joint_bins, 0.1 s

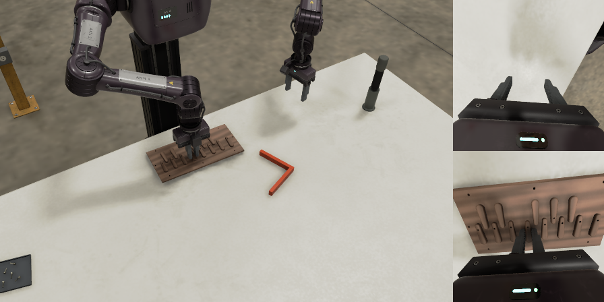R joints 79 32 -105 101 -71 -13 161, 415 -108 31, 0 0 -100, 5 100 0, 13. L joints 103 71 -122 115 -70 -5 52, 389 329 93, 0 -1 -100, -98 -17 0, 68. Torso joints 722. Base. Camera 1348 -524 1148, -58 34 -74, 51 86 0

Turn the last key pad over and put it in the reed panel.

128 128 128 127 128 128 128 0 128 128 128 128 128 128 128 158 128 128 128 128
